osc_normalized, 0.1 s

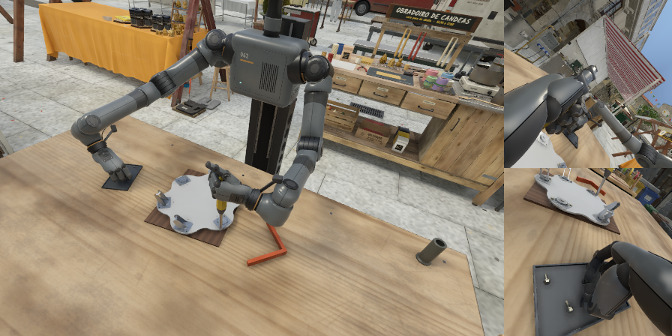R 599 -311 1, -14 6 -99, 26 97 2, 0, tips 18 37 107, 25 57 108, 6 44 69, -13 40 61. L 572 94 230, -49 -86 12, -87 48 -14, 0, tips 70 -93 79, 24 -37 69, 6 -35 68, -12 -32 64. Camera 1036 405 690, -72 -30 -63, -46 88 11

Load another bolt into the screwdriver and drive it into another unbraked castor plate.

[-0.001, 0.000, -0.004, 0.000, 0.000, 0.000, 1.00, 0.000, 0.000, 0.000, 0.000, 0.000, 0.000, 0.000, 0.000, 0.000, 0.000, 0.000, 0.000, 0.000, 0.000, 0.000, 0.000, 0.000, 0.000, 1.00, 0.000, 0.000, 0.000, 0.000, 0.000, 0.000, 0.000, 0.000, 0.000, 0.000, 0.000, 0.000]
